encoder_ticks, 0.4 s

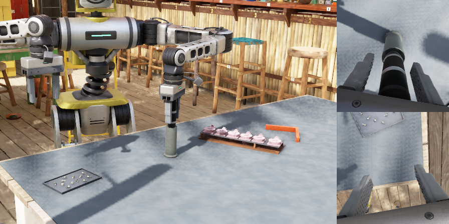R joints 96 58 -85 108 -83 99 33, 419 -253 247, 0 0 -100, 32 -95 0, 64. L joints 88 45 -95 110 -94 84 -71, 414 167 141, 0 0 -100, 70 -71 0, 56. Torso joints 394. Base. Camera 1734 -404 589, -88 37 -29, 38 92 2
3145,2704,1082,3282,1099,3169,2422,64,3047,2560,971,3296,984,3009,1245,56,394,0,0,2048

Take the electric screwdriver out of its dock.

3145,2704,1082,3281,1099,3169,2422,64,3036,2558,967,3292,973,3000,1245,56,394,0,0,2048
